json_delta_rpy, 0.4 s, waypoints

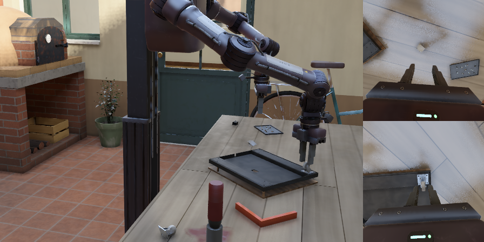R 568 -154 848, 0 -2 -100, 75 -67 2, 26. L 357 253 920, 1 -1 -100, -19 98 -1, 46. Base. Camera 531 -1649 1367, -26 93 -26, 96 28 1

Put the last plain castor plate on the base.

{"right": {"position": {"x": -25.7, "y": -34.3, "z": 29.2}, "rotation": {"roll": -3.5, "pitch": 3.2, "yaw": 0.1}, "grip": 0.29}, "left": {"position": {"x": -1.1, "y": 37.3, "z": 1.2}}, "base": {"forward": 0.1, "left": 0.0, "turn_left": 0.0}}
